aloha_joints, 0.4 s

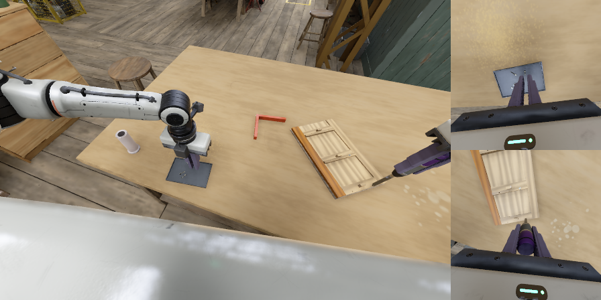R joints 62 80 -59 103 -94 93 16, 406 -455 149, 1 0 -100, 8 -100 0, 29. L joints 81 41 -101 114 77 -77 -111, 388 154 41, 0 0 -100, -11 -99 0, 10. Torso joints 347. Base. Camera 140 10 543, 54 8 -84, 14 -99 0
[1.419, 0.716, -1.767, 1.985, 1.344, -1.352, -1.946, 0.08, 1.079, 1.401, -1.029, 1.792, -1.641, 1.628, 0.284, 0.23, 0.347, 0.000, 0.000, 0.000]

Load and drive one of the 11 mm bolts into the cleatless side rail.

[1.419, 0.716, -1.767, 1.985, 1.344, -1.352, -1.946, 0.08, 1.075, 1.400, -1.031, 1.792, -1.643, 1.623, 0.285, 0.00, 0.347, 0.000, 0.000, 0.000]
